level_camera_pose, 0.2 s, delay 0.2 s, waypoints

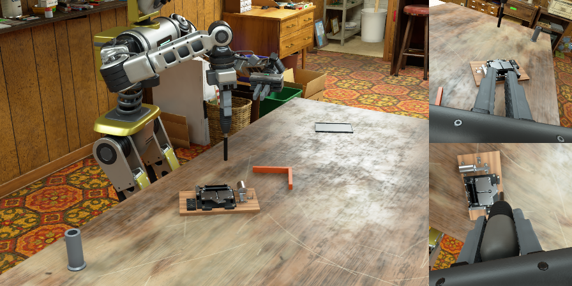R 21 526 1510, 6 100 1, 20 0 -98, 32. L 137 604 1860, -34 23 -91, -94 0 35, 13. Base. Camera 853, -1 38 92, 100 2 0
R505631627506600501520500402032 L534651715466523409406500535013 B500500500

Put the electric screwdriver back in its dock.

R486633615505600500497500400000 B499500500
